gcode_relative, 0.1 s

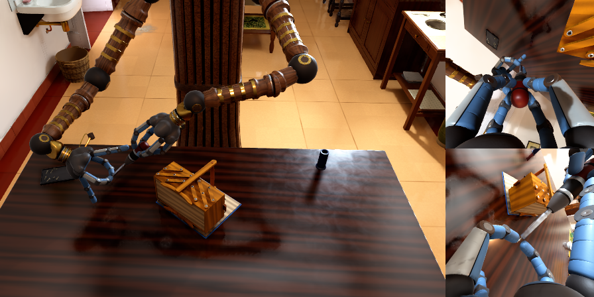R 690 -356 921, 6 84 -54, 98 6 19, 10, tips 0 -15 163, 146 0 158, 0 15 163, -144 0 160. L 660 -236 1040, 16 -74 -66, -2 67 -75, 28, tips 0 23 178, 22 0 177, 0 -24 178, -24 0 178. Base. Camera 1720 48 1982, -75 2 -66, 1 100 2

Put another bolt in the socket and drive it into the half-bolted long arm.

T1 G91 G1 X-2.4 Y-7.8 Z2.1 A-0.7 B-0.6 C0.5 S10.1
T1 M100 (ring) 1.3 0.0 0.6
T2 G91 G1 X-0.2 Y2.5 Z0.1 A0.0 B0.0 C0.0 S12.6
